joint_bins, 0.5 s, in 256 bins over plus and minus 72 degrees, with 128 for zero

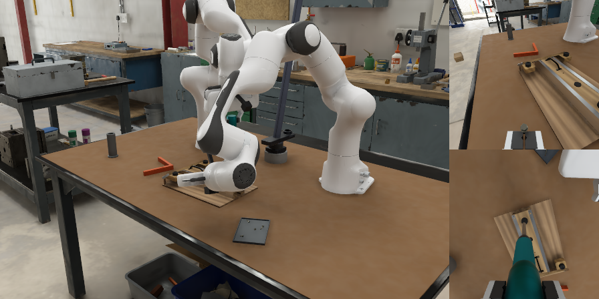R joints 50 8 5 116 -1 56 -20, 394 113 285, 0 0 -100, 97 -26 0, 35. L joints 31 37 -30 114 81 93 25, 575 148 137, -26 -90 -35, -95 30 -7, 2. Camera 1456 1134 686, -67 -67 -33, -70 71 -1

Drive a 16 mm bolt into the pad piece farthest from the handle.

128 128 128 128 128 128 128 1 125 127 136 129 131 125 134 0
